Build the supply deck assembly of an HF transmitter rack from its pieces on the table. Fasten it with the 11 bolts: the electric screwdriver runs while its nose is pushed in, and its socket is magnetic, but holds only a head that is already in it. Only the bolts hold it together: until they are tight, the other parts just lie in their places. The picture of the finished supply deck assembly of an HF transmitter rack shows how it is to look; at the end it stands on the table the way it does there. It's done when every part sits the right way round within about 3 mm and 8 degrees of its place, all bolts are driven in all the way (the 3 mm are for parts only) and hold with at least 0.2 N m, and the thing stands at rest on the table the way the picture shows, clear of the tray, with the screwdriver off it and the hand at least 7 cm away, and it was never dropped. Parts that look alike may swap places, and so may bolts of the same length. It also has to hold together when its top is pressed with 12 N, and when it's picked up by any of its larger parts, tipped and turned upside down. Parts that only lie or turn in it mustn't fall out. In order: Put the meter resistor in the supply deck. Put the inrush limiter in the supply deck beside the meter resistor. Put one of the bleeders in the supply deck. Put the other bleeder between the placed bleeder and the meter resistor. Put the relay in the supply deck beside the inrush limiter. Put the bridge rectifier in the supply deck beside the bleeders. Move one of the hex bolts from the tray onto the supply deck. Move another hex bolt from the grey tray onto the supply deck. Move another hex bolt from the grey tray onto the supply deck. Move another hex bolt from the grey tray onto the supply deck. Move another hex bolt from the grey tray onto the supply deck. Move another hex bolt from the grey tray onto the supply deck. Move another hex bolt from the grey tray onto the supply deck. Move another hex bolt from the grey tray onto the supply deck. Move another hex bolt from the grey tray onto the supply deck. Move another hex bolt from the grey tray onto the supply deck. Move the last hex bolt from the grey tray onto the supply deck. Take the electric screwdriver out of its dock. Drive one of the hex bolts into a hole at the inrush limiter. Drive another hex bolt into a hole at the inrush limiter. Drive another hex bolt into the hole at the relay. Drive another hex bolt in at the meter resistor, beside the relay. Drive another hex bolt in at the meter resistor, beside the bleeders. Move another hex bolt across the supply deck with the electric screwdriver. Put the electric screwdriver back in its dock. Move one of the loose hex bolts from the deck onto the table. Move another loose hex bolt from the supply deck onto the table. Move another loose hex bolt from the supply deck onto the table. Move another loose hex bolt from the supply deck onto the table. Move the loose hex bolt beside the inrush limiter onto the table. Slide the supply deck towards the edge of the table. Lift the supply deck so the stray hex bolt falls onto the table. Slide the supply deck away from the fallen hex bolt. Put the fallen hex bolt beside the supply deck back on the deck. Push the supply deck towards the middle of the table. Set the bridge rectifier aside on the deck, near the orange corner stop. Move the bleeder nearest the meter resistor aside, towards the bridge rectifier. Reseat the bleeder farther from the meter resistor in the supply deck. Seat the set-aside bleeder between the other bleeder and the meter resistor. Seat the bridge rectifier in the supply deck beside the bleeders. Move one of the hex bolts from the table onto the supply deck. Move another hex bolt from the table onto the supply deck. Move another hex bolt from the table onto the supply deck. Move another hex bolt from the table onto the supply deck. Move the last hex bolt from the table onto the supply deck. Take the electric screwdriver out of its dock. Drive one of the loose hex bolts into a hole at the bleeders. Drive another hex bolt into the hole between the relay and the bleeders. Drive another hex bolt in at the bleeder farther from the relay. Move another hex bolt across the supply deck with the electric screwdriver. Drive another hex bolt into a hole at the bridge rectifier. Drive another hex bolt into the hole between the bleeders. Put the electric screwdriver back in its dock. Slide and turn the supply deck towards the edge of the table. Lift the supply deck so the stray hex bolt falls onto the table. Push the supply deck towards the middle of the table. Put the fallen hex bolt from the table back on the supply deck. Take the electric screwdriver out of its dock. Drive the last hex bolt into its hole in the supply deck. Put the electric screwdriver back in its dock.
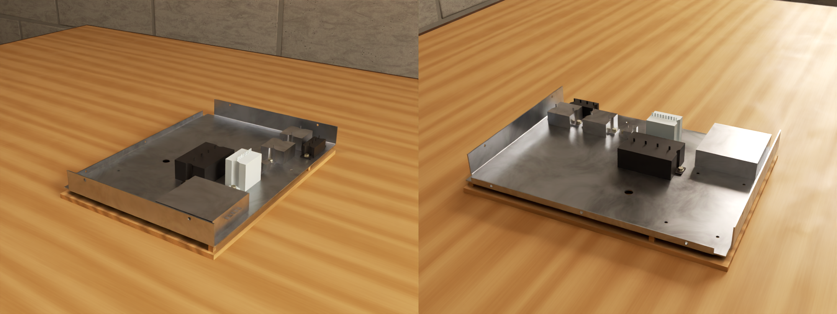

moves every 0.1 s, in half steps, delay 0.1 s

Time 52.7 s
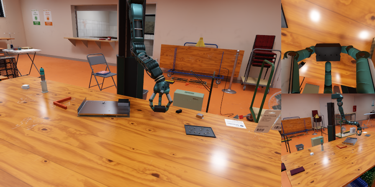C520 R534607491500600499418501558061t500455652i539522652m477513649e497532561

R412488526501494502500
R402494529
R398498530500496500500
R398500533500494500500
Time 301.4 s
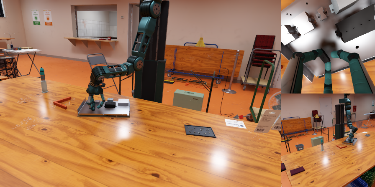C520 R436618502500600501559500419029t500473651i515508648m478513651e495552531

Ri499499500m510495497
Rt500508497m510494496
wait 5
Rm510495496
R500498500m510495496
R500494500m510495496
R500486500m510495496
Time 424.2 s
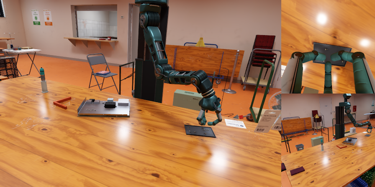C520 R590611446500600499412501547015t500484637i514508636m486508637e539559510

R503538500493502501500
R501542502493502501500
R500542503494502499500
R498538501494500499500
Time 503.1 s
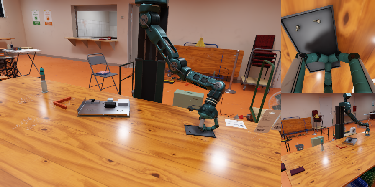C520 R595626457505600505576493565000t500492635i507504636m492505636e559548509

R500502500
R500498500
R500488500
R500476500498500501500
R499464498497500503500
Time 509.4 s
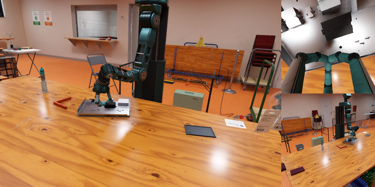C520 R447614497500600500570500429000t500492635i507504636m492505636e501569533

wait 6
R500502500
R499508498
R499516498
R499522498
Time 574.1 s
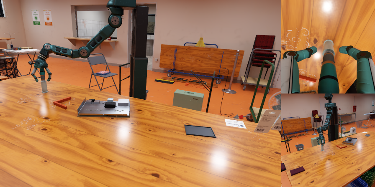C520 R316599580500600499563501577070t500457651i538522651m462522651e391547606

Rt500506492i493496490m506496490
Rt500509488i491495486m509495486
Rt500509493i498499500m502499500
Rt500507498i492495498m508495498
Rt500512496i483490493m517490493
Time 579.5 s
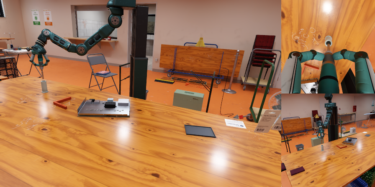C520 R316573580500600500563501577024t500481636i519511636m483510636e387542605

R500480500i479489484
R502490499i479489483m520489483
Ri479489483m520489483
R500498500i479489483m521489483
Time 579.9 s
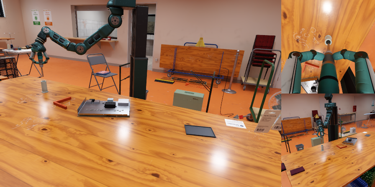C520 R316570580500600500563500577024t500481636i519511636m483510636e385541605

Ri479489483m521489483
Ri479489483m521489483
Ri478489483m521489483
Ri478489483m521489483
Ri478489483m521489483
Ri478489483m521489483
Ri478489483m521489483
Ri478489483m521489483
Ri478489483m521489483
Ri478489483m521489483
Ri478490483m521489483
Ri478490483m521489483
Ri478490483m521489483
Ri478490483m521489483
Ri478490483m521489483
Ri478490483m521489483
Ri478490483m521489483
Ri478490483m521489483
Ri478490483m521489483
Ri478490483m521489483
Ri478490483m521489483
Ri478490483m521489483
Ri478490483m521489483
Rt500511493i478490483m521490483
Ri478490483m521490483
Ri478490483m521490483
Ri478490483m521490483
Ri478490483m521490483
Ri478490483m521490483
Ri478490483m521490483
Ri478490483m521490483
Ri478490483m521490483
Ri478490483m521490483
Ri478490483m521490483
Ri478490483m521490483
R509498495i478490483m521490483
R518500487500496500500i478490483m521490483
R533502478500492500500i478490483m521490483
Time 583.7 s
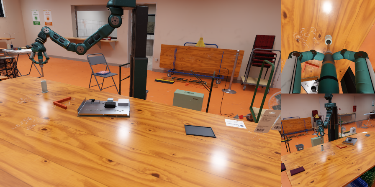C520 R317570579500600499563500577024t500481636i519511636m483510636e386541605

R547502469501488502500i478490483m521490483
R564504458500484500500i477490483m521490483
R577504449500480500500i477490483m521490483
R587504446500480500500i477490483m521490483
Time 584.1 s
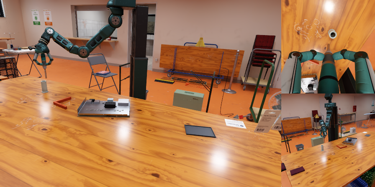C520 R327571572499600500555501583024t500481636i519511636m483510636e391546602

R592506445502480499500i477491482m521490482
R587504446500478497500i477491482m521490482
R585504445499478498500i477491482m521490482
R584504441499480498500i477491482m521490482
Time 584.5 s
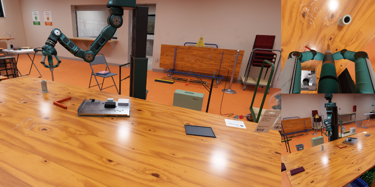C520 R346572560499600500542500591024t500481636i519511636m483510636e401553597

R587506438500478497500i477491482m521490482
R587508438500478497500i477491482m521490482
R586508441500478500500i477491482m521490482
R586508441500480500500i477491482m521490482
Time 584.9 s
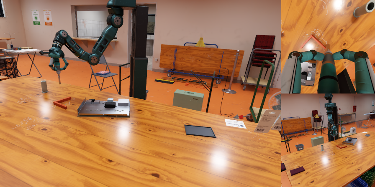C520 R364574547500600500527500596024t500481636i519511636m483510636e410558592

R587508438499480498500i477491482m521490482
R585510437499478498500i477491482m521490482
R585512440499478498500i477491482m521490482
R586510441499478498500i477491482m521490482
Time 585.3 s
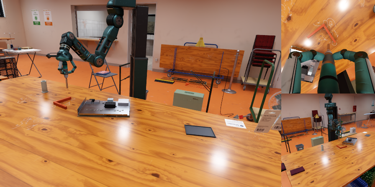C520 R382576534500600500511500599024t500481636i519511636m483510636e419560588

R588508443499480498500i477491482m521490482
R589506444500480500500i477491482m521490482
R590506446500478500500i477491482m521490482
R587506446499478498500i477491482m521490482
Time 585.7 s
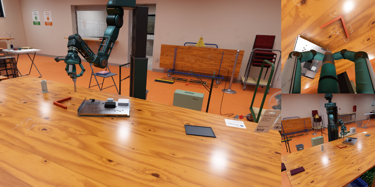C520 R401578522500600500496500600024t500481636i519511636m483510636e427561583

R586504447499480498500i477491482m521490482
R586504447499480498500i477491482m521490482
R585504445497478500500i477491482m521490482
R582506445499478498500i477491482m521490482
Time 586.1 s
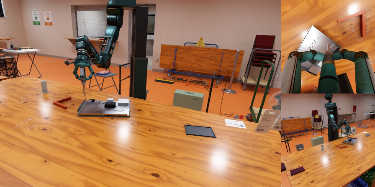C520 R419580510500600500481500598024t500480636i519511636m483510636e434561578

R580504446500480500500i477491482m521490482
R573504453500482500500i477491482m521490482
R560502460497484500500i477491482m521490482
R542502473499490498500i477491482m521490482
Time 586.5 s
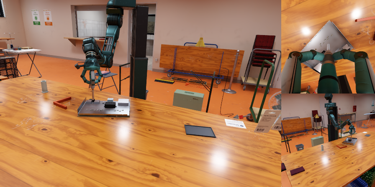C520 R435581499500600500467500594024t500480636i519511636m483510636e440558572

R527500483499494498500t500511494i477491482m521490482
R514500491i477491482m521490482
Ri477491482m521490482
Ri477491482m521490482
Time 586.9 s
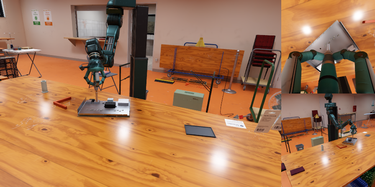C520 R440581496500600499463501593024t500480636i519511636m483510636e443557569

Ri477491482m521490482
Ri477491482m522490482
Ri477491482m522490482
Ri477491482m522490482
Ri477491482m522490482
R500500500i477491482m522490482e502492506
Ri477491482m522490482e502482512
Ri477491482m522490482e503476513
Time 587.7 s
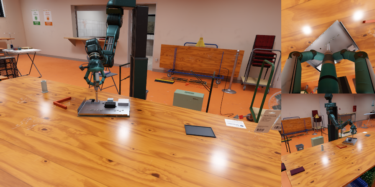C520 R440582496501600499463501593024t500480636i519511636m483510636e443556570

Ri477491482m522490482e502474514
Ri477491482m522490482e502472514
Ri477491482m522490482e502470514
Ri477491482m522490482e503470513
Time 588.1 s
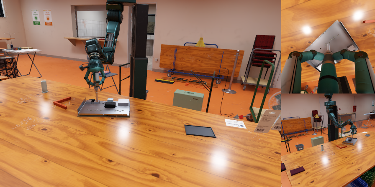C520 R440582496501600499463501593024t500480636i519511636m483510636e443551572

Ri477491482m522490482e502474512
R501496502i477491482m522490482e502480509
Ri477491482m522490482
Ri477491482m522490482
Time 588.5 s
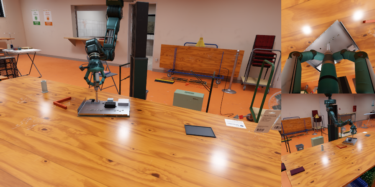C520 R440582496501600499463501593024t500480636i519511636m483510636e443545574

Ri477491482m522490482
Ri477491482m522490482
Ri477491482m522490482
Rt500510494i477491482m522490482
Ri477491482m522490482
Ri477491482m522490482
Ri477491482m522490482 B498500500
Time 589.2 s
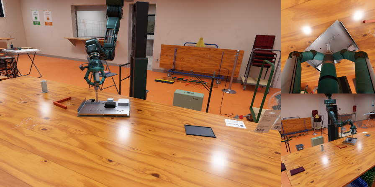C520 R440582496501600499463501593024t500480636i519511636m483510636e443545574

R497498500i477491482m522490482 B490500497
R494498502i477491482m522490482 B478500492
R492496506500502500500i477491482m522490482 B471500489
R498496507i477491482m522490482 B476500491
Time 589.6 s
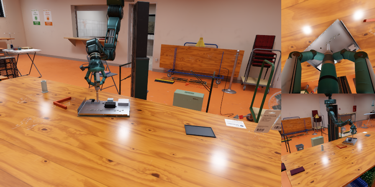C520 R442582497501600499464501593024t500480636i519511636m483510636e447545576

R503496503i477491482m522490482
R500500497i477491482m522490482
R495502494500498500500i477491482m522490482
R498502494i477491482m522490482
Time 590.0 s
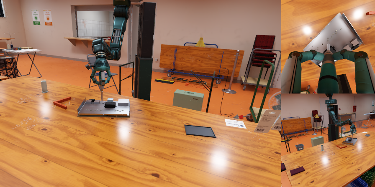C520 R447581500500600499466501594024t500480636i518511636m483510636e452545578

Ri477491482m522490482
R513494503i477491482m522490482
Ri477491482m522490482
Ri477491482m522490482
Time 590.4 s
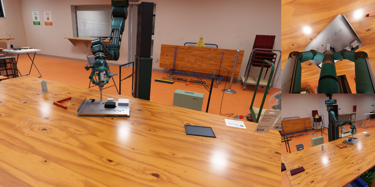C520 R447581499500600499465501594024t500480636i518511636m483510636e452545577

Ri477491482m522490482
Ri477491481m522490482
Ri477491481m522490482
Ri477491481m522490482
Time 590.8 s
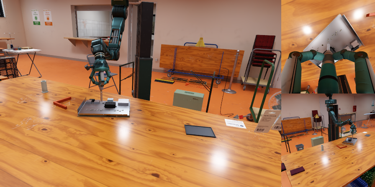C520 R447582499500600499465501594024t500480636i518511636m483510636e452545577

R501498502500498500500i477491481m522490481
R501506504500486500500i477491481m522490481
R504516507500474500500i477491481m522490481
R507524512500466500500i477491481m522490481
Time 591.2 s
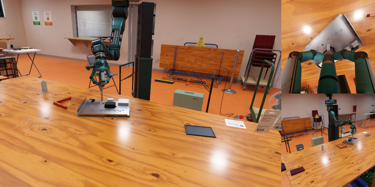C520 R447582499500600499462501592024t500480636i519511636m483510636e452545577

R509522511499466498500i477491481m522490481
R506512508499478498500i477491481m522490481
Ri477491481m522490481
R500498500500498500500i477491481m522490481
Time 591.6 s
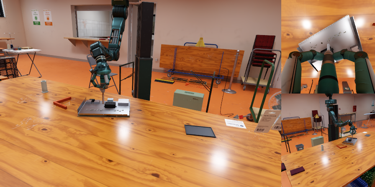C520 R449586501501600499443501582024t500480636i518511636m483510636e452546578

R500498500i477491481m522490481
Ri477491481m522490481
Ri477491481m522490481
Ri477491481m522490481
Ri477491481m522490481
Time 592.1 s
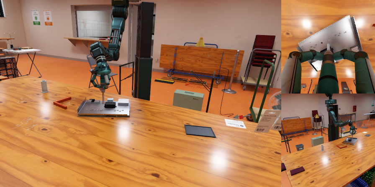C520 R449586501501600499442501582024t500480636i518511636m483510636e452545578

Ri477491481m522490481
Ri477491481m522490481
Ri477491481m522490481
Ri477491481m522490481
Ri477491481m522490481
Ri477491481m522490481
Ri477491481m522490481
Ri477491481m522490481
Ri477491481m522490481
Ri477491481m522490481
Ri477491481m522490481
Ri477491481m522490481
Ri477491481m522490481
Ri477491481m522490481
Ri477491481m522490481
Ri477491481m522490481
Ri477491481m522490481
Ri477492481m522490481
Ri477492481m522490481
Ri477492481m522490481
Ri476492481m522490481
Ri476492481m522490481
Ri476492481m522490481
Ri476492481m522490481
Ri476492481m522490481
Ri476492481m522490481
Ri476492481m522490481
Ri476492481m522490481
Ri476492481m522490481
Ri476492481m522490481
R499502498i476492481m522490481
R497508497i476492481m522490481
R497516497i476492481m522490481
R497524497i476492481m522490481
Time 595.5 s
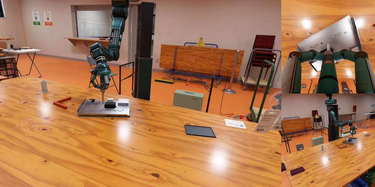C520 R449587500501600499442501582024t500480636i518511636m483510636e451545578

R496528495i476492481m522490481
R496528495i476492481m522490481
R496522495500500500500i476492481m522490481
R497516497i476492481m522490481
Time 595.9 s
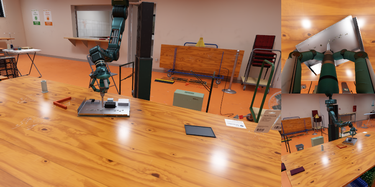C520 R448593500501600499442501582024t500480636i518511636m483510636e451545578

R499510498i476492481m522490481
Ri476492480m522490481
R498500501i476492480m522490481
Ri476492480m522490481
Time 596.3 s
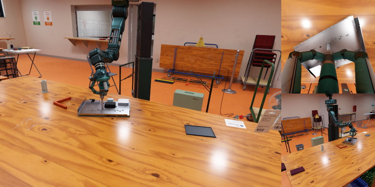C520 R448596499501600499442501582024t500480636i518511636m483510636e451545578

Ri476492480m522490481
Ri476492480m522490481
Ri476492480m522489481
Ri476492480m523489481
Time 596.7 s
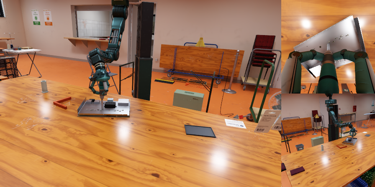C520 R447596499501600499442501582024t500480636i518511636m483510636e451545578

Ri476492481m523489481
R500500500i476492481m523489481
Ri476492481m523490481
Ri476492480m522490481
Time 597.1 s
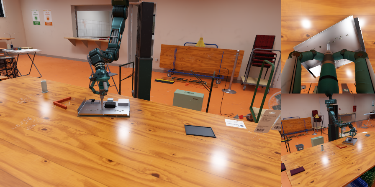C520 R447596499501600499442501582024t500480636i518511636m483510636e451545578

Ri476492480m522490481
Ri476492481m523489481
Ri476492481m523489481
Ri476492480m522490481
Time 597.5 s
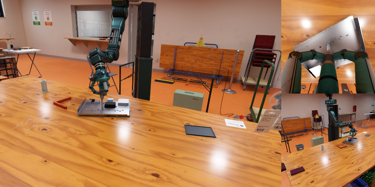C520 R447596499501600499442501582024t500480636i518511636m483510636e451545578

Ri476492480m522490481
Rt500509495i476492481m523489481
R503500500500498500500i476492481m523489481
R506500501500496500500i476492480m523490481
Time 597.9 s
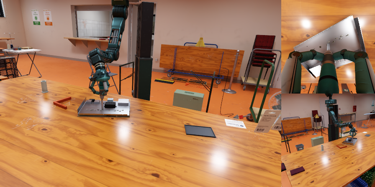C520 R447596499501600499442501582024t500480636i518511636m483510636e451545578

R513500500500490500500i476492480m522490481
R519498497500486500500i476492481m523490481
R523500496500484500500i476492481m523489481
R522500498500486500500i476492481m523489481
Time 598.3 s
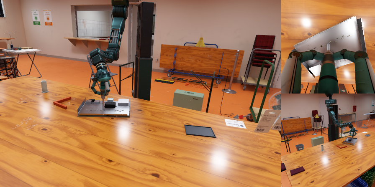C520 R450596499501600499437501578024t500480636i518511636m483510636e452545577

R517500499500490500500i476492480m522490481
R514500498502494499500i476492480m522490481
R509500498i476492481m523489481
Ri476492481m523489481
